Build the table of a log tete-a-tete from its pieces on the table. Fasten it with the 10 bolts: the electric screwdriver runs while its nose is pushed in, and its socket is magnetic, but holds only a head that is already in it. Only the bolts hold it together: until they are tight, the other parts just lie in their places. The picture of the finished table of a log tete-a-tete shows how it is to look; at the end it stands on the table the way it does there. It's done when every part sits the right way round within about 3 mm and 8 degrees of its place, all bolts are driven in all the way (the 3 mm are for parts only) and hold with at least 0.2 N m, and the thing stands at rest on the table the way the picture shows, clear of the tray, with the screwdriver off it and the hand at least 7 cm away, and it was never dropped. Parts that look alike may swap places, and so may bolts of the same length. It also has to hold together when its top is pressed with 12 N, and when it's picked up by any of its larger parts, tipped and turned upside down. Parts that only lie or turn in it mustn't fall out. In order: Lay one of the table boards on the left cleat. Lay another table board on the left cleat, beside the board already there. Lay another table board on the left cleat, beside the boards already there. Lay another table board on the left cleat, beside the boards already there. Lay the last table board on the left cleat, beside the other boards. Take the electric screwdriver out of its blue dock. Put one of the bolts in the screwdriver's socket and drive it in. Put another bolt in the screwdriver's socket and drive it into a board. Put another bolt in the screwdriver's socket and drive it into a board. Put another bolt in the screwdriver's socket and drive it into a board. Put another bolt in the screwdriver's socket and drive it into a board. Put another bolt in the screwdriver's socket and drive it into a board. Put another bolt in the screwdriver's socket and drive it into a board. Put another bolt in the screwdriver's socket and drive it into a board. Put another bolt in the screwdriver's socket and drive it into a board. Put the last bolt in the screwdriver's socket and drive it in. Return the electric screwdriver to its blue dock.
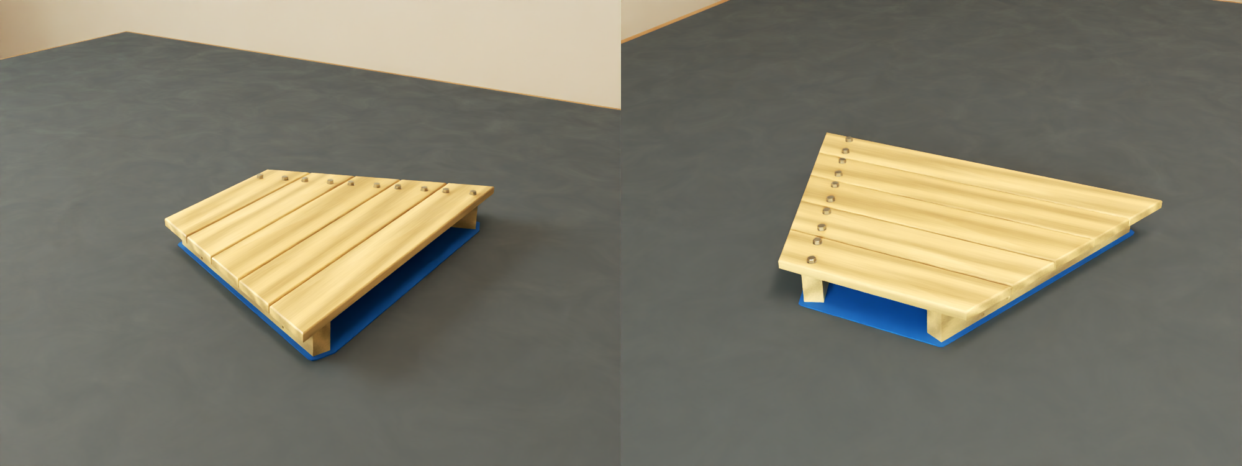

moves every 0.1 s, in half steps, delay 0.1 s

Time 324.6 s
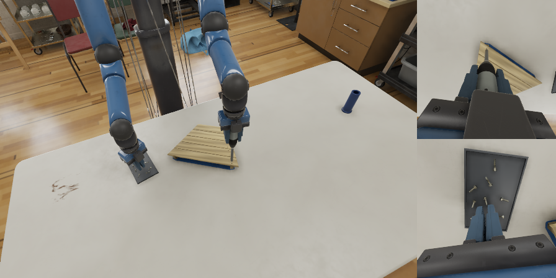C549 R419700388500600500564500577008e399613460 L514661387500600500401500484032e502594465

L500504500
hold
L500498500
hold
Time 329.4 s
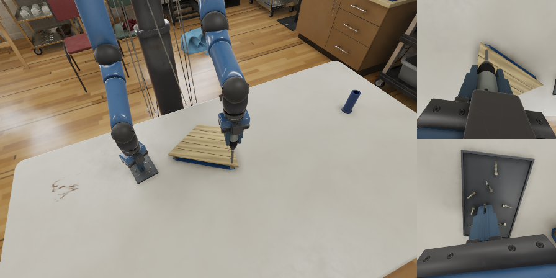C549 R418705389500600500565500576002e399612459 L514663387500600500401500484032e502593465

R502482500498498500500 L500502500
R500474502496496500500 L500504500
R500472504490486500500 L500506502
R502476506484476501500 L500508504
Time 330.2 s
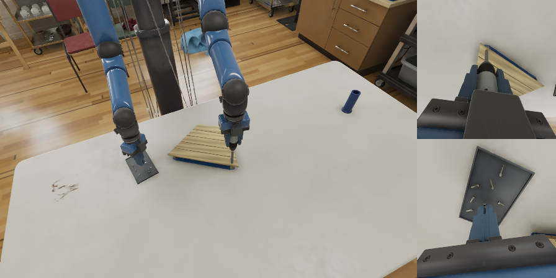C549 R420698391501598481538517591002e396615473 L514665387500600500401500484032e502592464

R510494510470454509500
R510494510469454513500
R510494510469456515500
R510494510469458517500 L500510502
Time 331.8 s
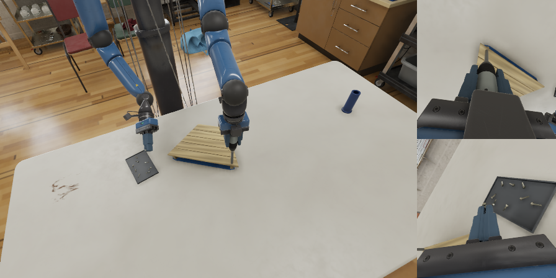C549 R428691403510544411414549515002e378614499 L514665387500600500401500484032e502592464

R511488512466482540500 L500510502
R511490514466486542500
R513490513468488542500 L500510502
R511490512472492537500
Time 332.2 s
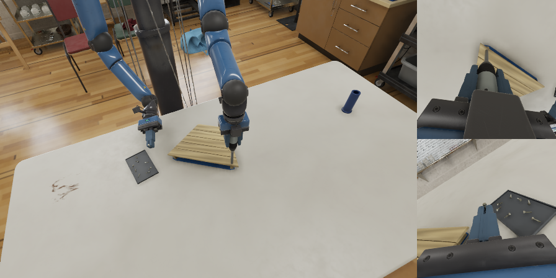C549 R430689406511522403402520494002e380615493 L514665387500600500401500484032e502592464

R506492508477494527500 L500510502
R504496506485496517500 L500510502
R502498504492498510500 L500510502
hold
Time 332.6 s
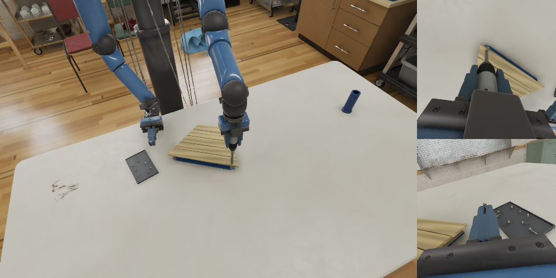C549 R431687408512509401401501488002e385616489 L514666387500600500401500484032e502592464

hold
hold
L500510502
hold
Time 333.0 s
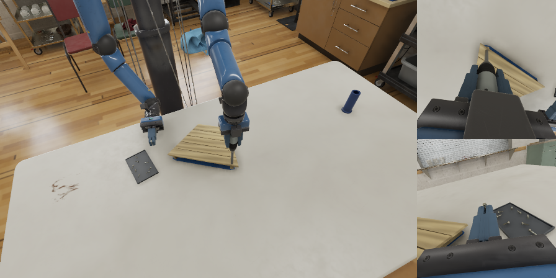C549 R431687408512509401401500488002e385616489 L514666387500600500401500484032e502592464

hold
L500510502
hold
hold
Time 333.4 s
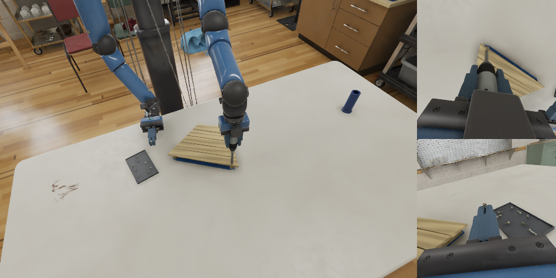C549 R431687408512509401401500488002e385616489 L514666387500600500401500484032e502592464

hold
hold
hold
hold
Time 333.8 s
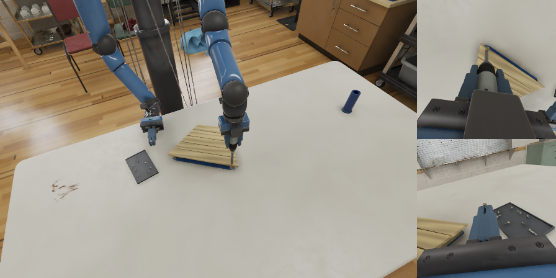C549 R431687408512509401401500488002e385616489 L514666387500600500401500484032e502592464

hold
hold
hold
hold
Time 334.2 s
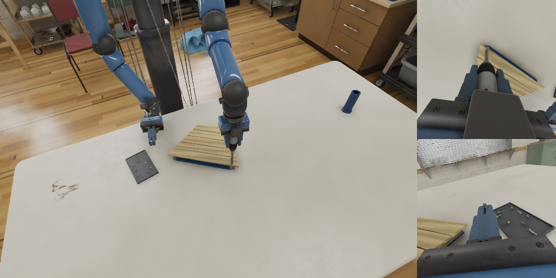C549 R431687408512509401401500488002e385616489 L514666387500600500401500483033e502592464

hold
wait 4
L498502502
L498488500
L498484500
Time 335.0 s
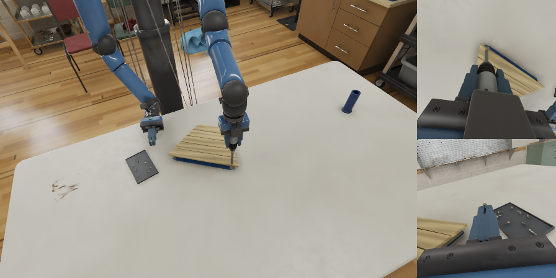C549 R431687408512509401401500488002e385616489 L514666387500600500401500484033e502592464

L500486500
hold
hold
hold
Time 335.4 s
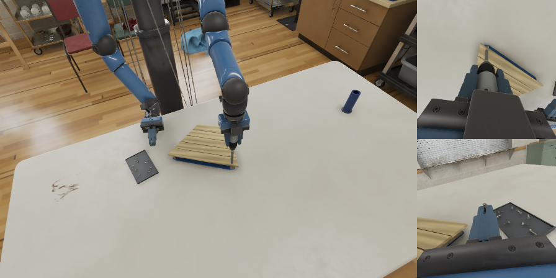C549 R431687408512509401401500488002e385616489 L514664386500600500401500484033e502593465

R500500500
hold
hold
hold
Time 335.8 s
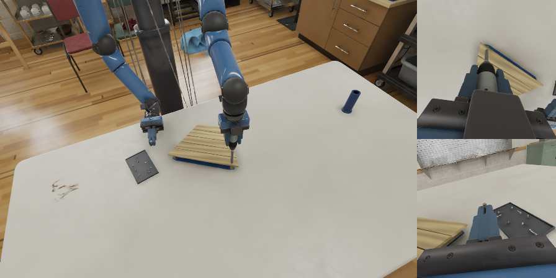C549 R431687408512509401401500488002e385616489 L514664387500600500401500484033e502593465

hold
hold
hold
hold
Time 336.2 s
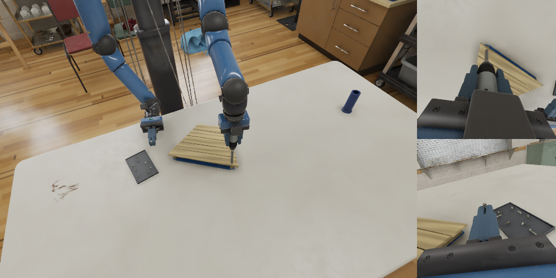C549 R431687408512509401401500488002e385616489 L514664387500600500401500484033e502593465

hold
hold
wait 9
L498490500
L496482500
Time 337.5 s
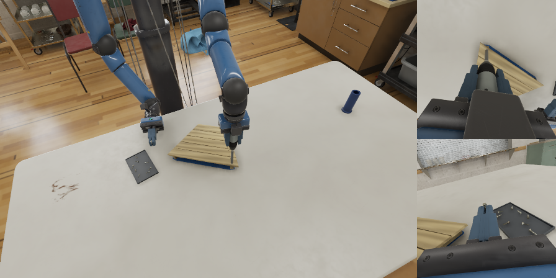C549 R431687408512509401401500488002e385616489 L514664387500600500401500484033e502593465

L480474505
L459468512
L435468517
L415476522
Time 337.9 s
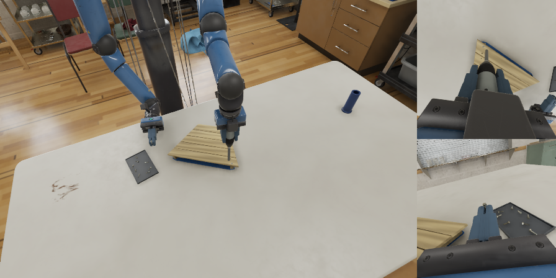C549 R431687408512509401401500488002e385616489 L510659388500600500401500484033e499595467

L407482522
L407486524
L407486526
L407484528
